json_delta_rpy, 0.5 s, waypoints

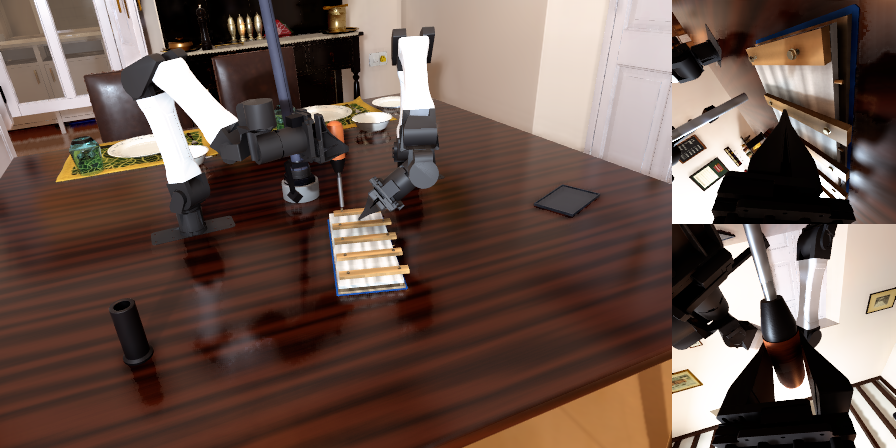R 228 35 197, -19 98 2, -98 -19 -2, 37. L 272 64 40, -21 -76 -61, 62 38 -69, 0. Camera 1188 -324 542, -84 29 -46, 36 93 -7

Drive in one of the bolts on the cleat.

{"right": {"position": {"x": -31.6, "y": 13.4, "z": -11.1}, "rotation": {"roll": -0.8, "pitch": 0.9, "yaw": 5.3}, "grip": 0.36}, "left": {"grip": 0.01}}
